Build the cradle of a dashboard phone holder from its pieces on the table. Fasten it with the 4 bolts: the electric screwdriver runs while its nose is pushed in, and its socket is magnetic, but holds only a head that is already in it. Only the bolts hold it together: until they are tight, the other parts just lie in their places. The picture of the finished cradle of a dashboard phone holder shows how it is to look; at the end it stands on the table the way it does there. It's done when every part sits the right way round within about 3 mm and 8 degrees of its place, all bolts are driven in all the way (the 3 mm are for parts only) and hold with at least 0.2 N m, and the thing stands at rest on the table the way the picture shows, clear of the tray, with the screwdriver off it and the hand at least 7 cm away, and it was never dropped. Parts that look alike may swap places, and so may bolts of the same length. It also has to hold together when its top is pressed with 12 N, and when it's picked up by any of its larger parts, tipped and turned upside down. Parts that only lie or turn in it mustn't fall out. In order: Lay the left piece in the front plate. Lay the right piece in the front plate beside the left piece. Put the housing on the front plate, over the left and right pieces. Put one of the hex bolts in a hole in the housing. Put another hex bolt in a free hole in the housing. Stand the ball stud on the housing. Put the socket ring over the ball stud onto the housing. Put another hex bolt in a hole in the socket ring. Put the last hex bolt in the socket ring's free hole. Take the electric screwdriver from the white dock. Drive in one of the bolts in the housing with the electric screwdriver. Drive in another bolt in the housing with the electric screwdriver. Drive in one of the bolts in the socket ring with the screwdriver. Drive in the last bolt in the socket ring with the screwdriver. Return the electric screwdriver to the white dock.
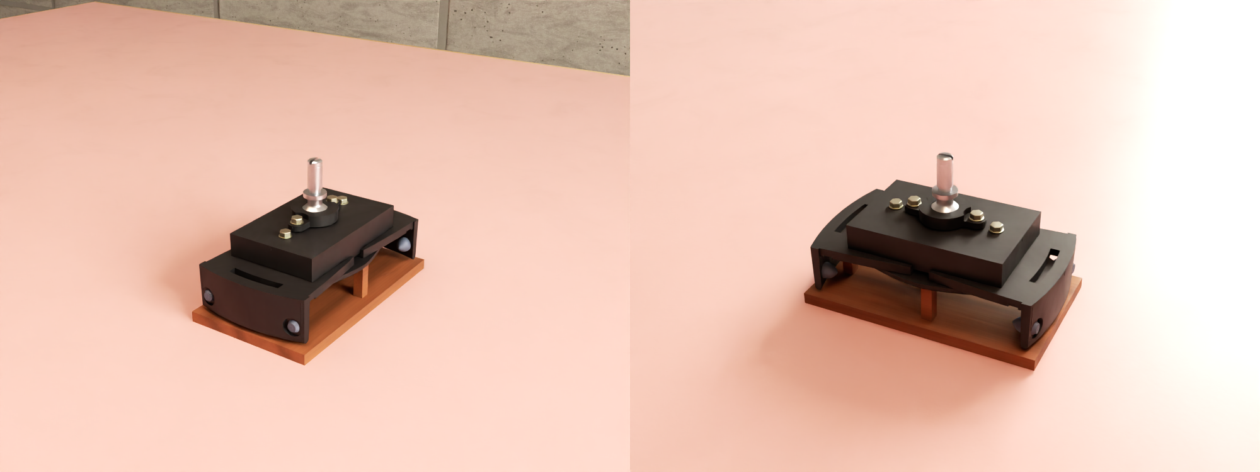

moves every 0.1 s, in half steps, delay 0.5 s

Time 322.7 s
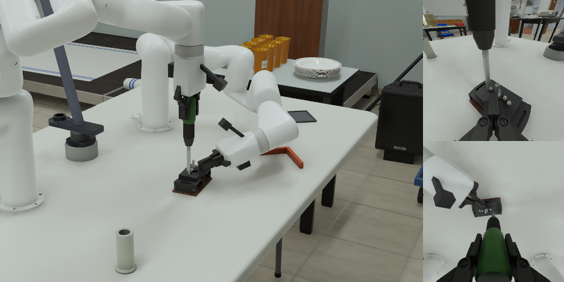C523 R482644643499600500453500412037e393570587 L493686650411530465464502593000e521649773

hold
hold
hold
hold
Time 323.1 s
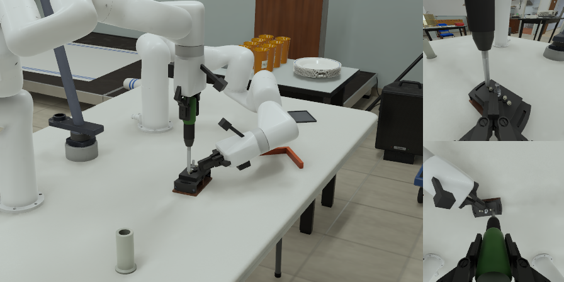C523 R482644643499600500453500412037e393570587 L493686650411530465464502593000e521649773

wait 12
R499500502
R499502502
R499506502
R500508500
R498512499
R498512499
R498510499
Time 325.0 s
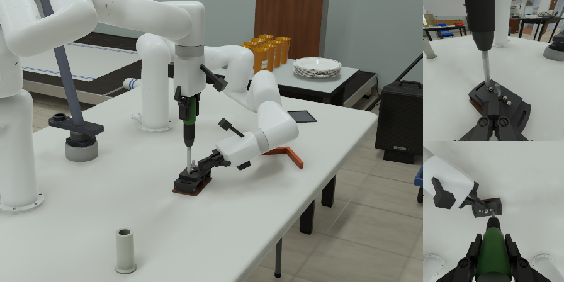C523 R482645644499600500453500412037e393570587 L493686650411530465464502593000e521649773

hold
hold
hold
hold
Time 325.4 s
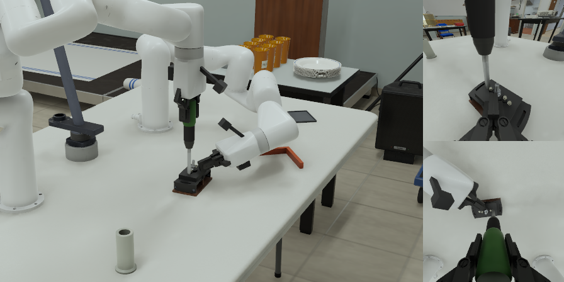C523 R482646644500600500453500412037e393570588 L493686650411530465464501593000e521649773

hold
hold
hold
hold
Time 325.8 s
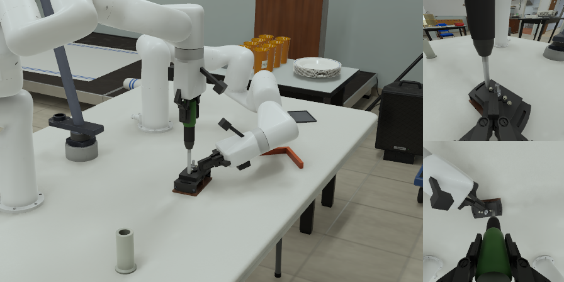C523 R482646644500600500453500412037e393570588 L493686650411530465464501593000e521649773

hold
hold
R500508497
hold
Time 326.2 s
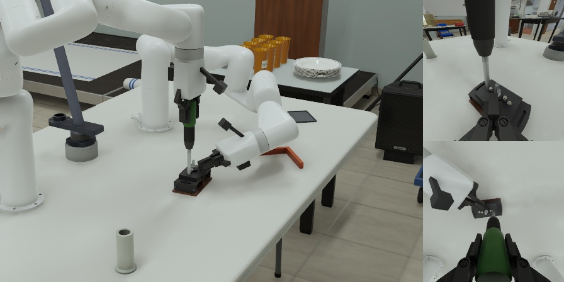C523 R482646644500600500453500412037e393570588 L493686650411530465464501593000e521649773

R500510497
hold
R498510499
hold
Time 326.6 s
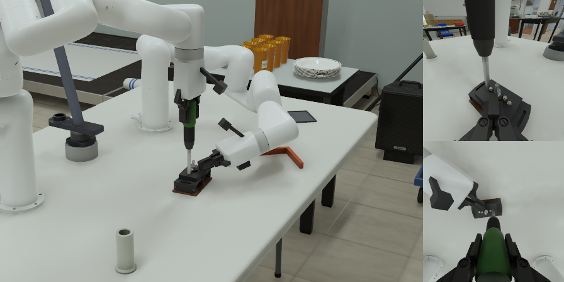C523 R482646644500600500454500411037e393570588 L493686650411530465464501593000e521649773

R498510499
hold
R497510497
R497510497
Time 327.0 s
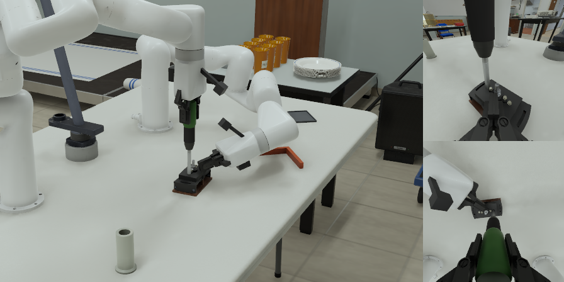C523 R483647643500600500453500411037e393570588 L493686650411530465464501593000e521649773

hold
R500510497
R498512499
hold
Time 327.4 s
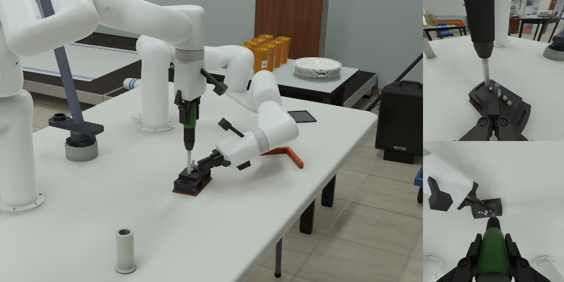C523 R483647643500600500453500412037e393570588 L493686650411530465464501593000e521649773

hold
hold
hold
hold
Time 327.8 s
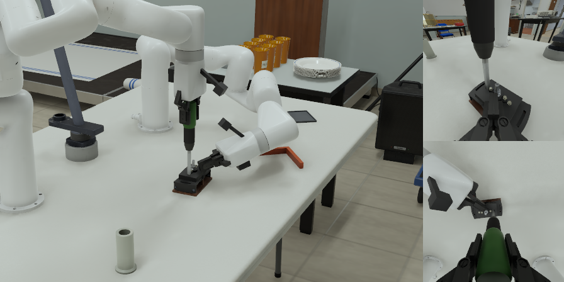C523 R483647643499600500453500411037e393570588 L493686650411530465464501593000e521649773

hold
R498512499
hold
hold
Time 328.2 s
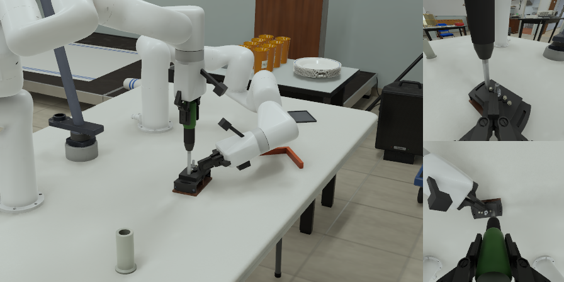C523 R483647644500600500453500412037e393570588 L493686650411530465464501593000e521649773

R497510497
hold
hold
hold
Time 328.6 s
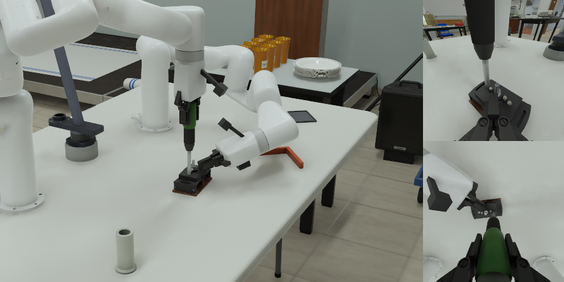C523 R483648644499600500453500412037e393570588 L493686650411530465464501593000e521649773

R498512499
L496520505
hold
hold
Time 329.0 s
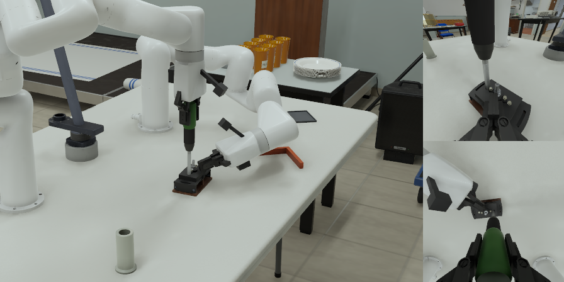C523 R483648643500600500453500411037e393570588 L493686650411530465464501593000e521649773

hold
hold
hold
hold
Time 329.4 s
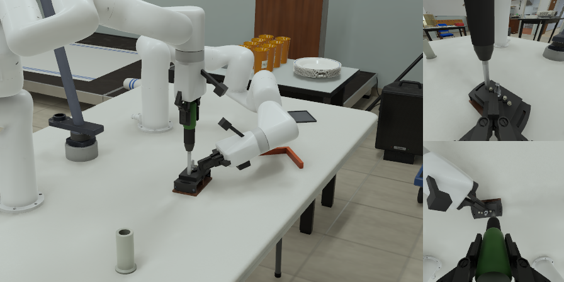C523 R483648644499600500454500411037e393570588 L493686650411530465464502593000e521649773

hold
Re418426731
hold
R504540511 L495518503
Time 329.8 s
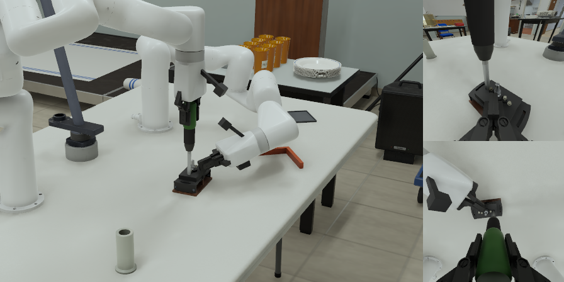C523 R483648644499600500453500411037e393570588 L493686650411530465464502593000e521649773

hold
R500506487 L495520503
R496508499
L496518505
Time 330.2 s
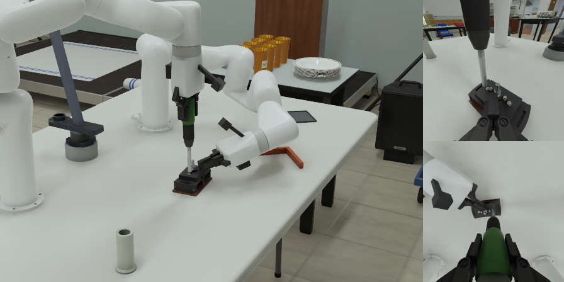C523 R483642644505600503454505411037e381561607 L493686650411530465464502593000e521649773

L496520505
hold
hold
hold
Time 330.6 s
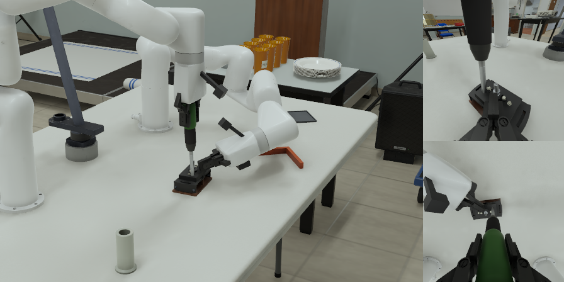C523 R483648643500600500453500412037e383561616 L493686650411530465464501593000e521649773

hold
hold
hold
hold
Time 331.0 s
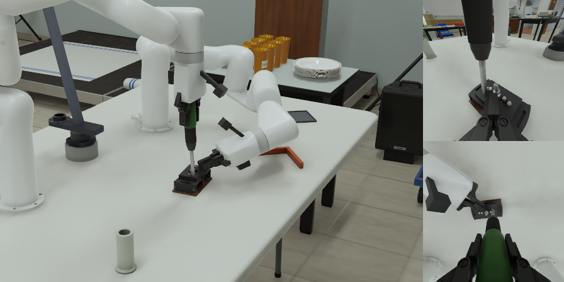C523 R483648643500600501453501411037e383561616 L493686650411530465464501593000e521649773

hold
hold
hold
hold
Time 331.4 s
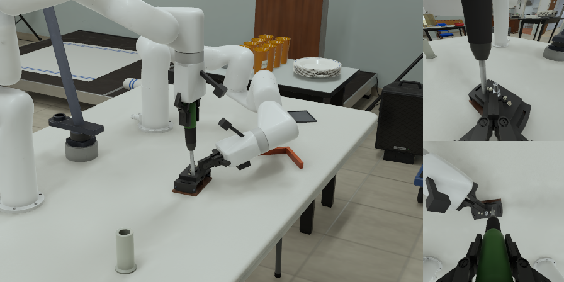C523 R483648643500600501453501412037e383561616 L493686650411530465464501593000e521649773

hold
hold
hold
hold
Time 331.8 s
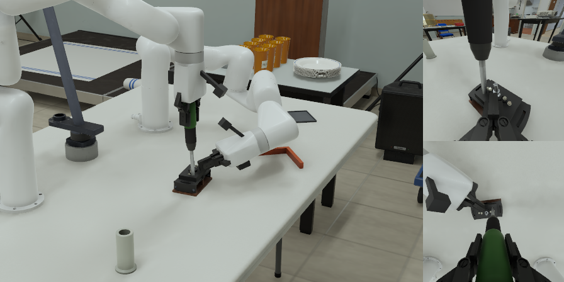C523 R483648643500600501453501412037e383561616 L493686650411530465464501593000e521649773

hold
hold
hold
hold
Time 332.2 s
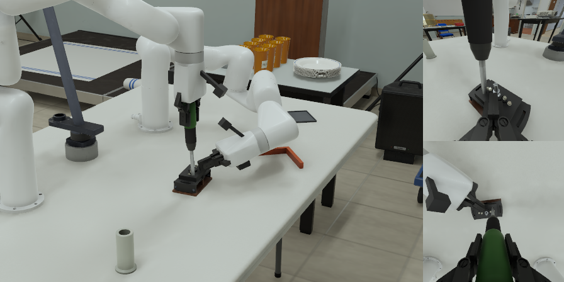C523 R483648643500600501453501412037e383561616 L493686650411530465464501593000e521649773

hold
hold
hold
hold
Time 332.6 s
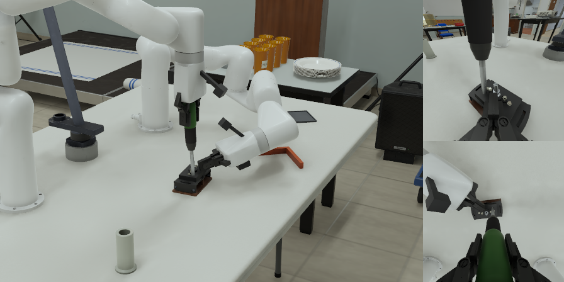C523 R483648643500600501453501412037e383561616 L493686650411530465464501593000e521649773

hold
hold
hold
hold
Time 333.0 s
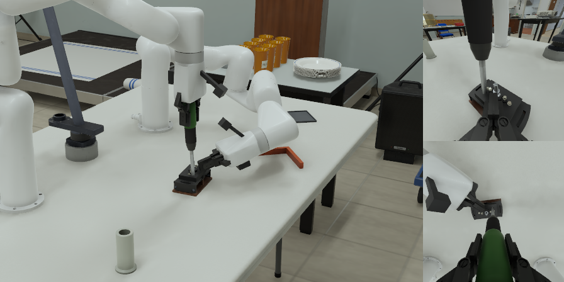C523 R483648643500600501453501412037e383561616 L493686650411530465464501593000e521649773

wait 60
R498498499
R498486499
R500474500
R505458504500500503500
R506456502502500507500
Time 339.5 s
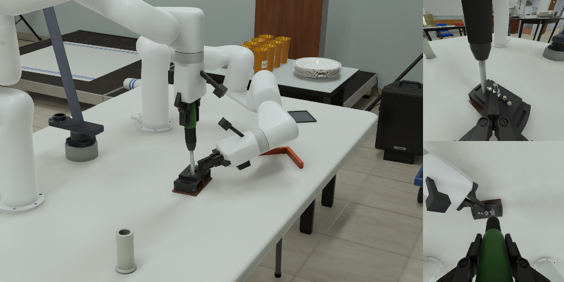C523 R483648643500600501453501412037e383561616 L493686650411530466464501593000e521649773

R504462501502500510500
R504472498501500508500
hold
hold
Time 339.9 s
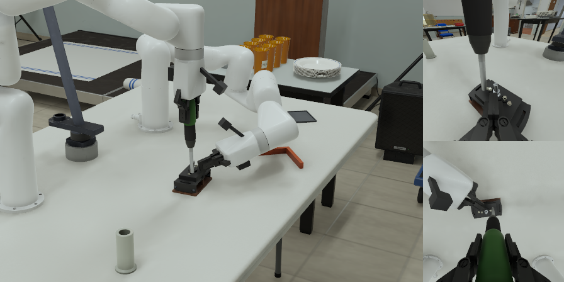C523 R483644643499600500453500412037e382561616 L493686650411530466464501593000e521649773

hold
hold
hold
hold
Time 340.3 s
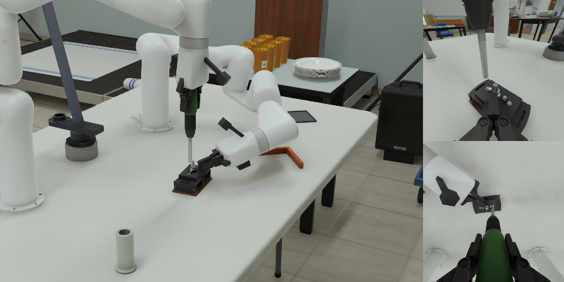C523 R483638644494600501454498411037e384561620 L493686650411530466464501593000e521649773

hold
hold
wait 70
R500496503
R504492511
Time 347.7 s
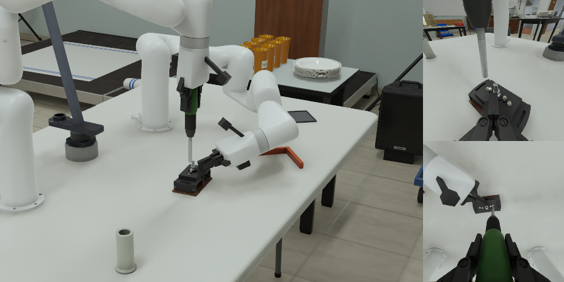C523 R483639644494600501454498411037e384561620 L493686650411530466464501593000e521649773

R508490522
R512492536
R515496541
R517498545
R516504540
R511518527
R506530515
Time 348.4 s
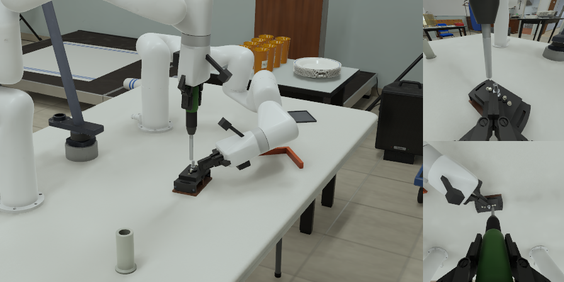C523 R485637648494600501454498411037e385561623 L493686650411530466464501593000e521649773

R500530506
R500522500
R498518499
R501512498
